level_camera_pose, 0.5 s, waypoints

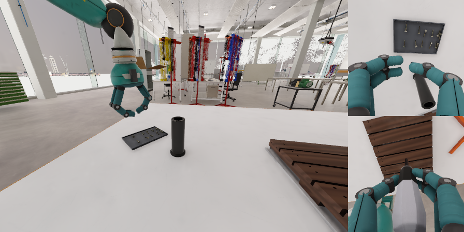R 412 -53 114, 0 100 0, 94 0 -35, 19, tips 0 -18 143, 12 19 146, -12 18 145. L -123 121 348, 5 100 5, 73 -7 68, 9, tips 0 14 129, 12 -13 131, -12 -13 131. Base. Head 20 20. Camera 232, 0 34 94, 100 0 0
R603487279500600500594500465019t500500500i500500500m500500500 L469530337505600505573493568009t500500500i500500500m500500500 B500500500 E500500

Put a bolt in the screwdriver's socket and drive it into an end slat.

R602486278500600500594500465004t500525488i500479492m500480492 L468530336505600505573493568010 B449550436 E499500
